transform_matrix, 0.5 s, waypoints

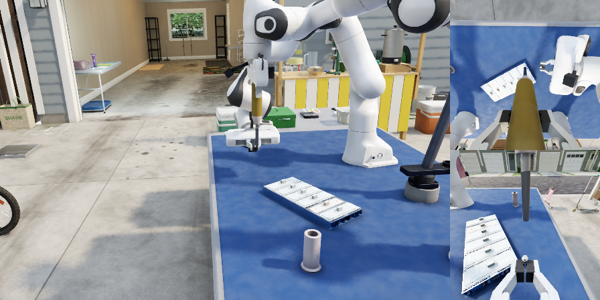R 541 -171 909, 0 97 -25, 100 0 -1, 2. L 541 -102 1119, 1 0 -100, 1 -100 0, 35. Camera 710 1047 1322, -5 -94 -33, -100 6 -3
right matrix: 0.009 1.000 0.002 0.541 0.249 -0.004 0.968 -0.171 0.968 -0.009 -0.249 0.909; gripper: 0.002
left matrix: 1.000 0.008 0.007 0.541 0.008 -1.000 -0.005 -0.102 0.007 0.005 -1.000 1.119; gripper: 0.035

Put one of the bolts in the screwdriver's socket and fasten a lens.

right matrix: 0.010 1.000 0.001 0.541 0.249 -0.004 0.969 -0.171 0.968 -0.009 -0.249 0.909; gripper: 0.004
left matrix: 0.981 -0.194 -0.003 0.543 -0.194 -0.981 -0.004 -0.128 -0.003 0.005 -1.000 1.122; gripper: 0.025
